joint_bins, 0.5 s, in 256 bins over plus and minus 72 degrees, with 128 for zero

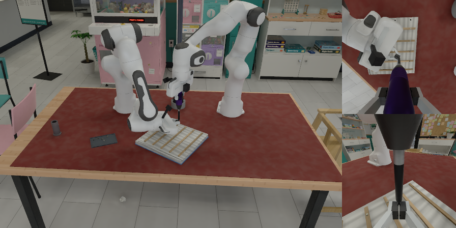R joints 12 30 14 134 85 75 17, 375 9 109, -41 90 -16, 91 42 0, 2. L joints 81 -13 -34 139 -6 51 -71, 373 20 275, -3 -3 -100, -84 54 1, 35. Camera 1731 66 973, -86 -6 -51, -7 100 0

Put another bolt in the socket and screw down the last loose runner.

128 128 128 128 128 128 128 53 128 128 128 128 128 128 128 81
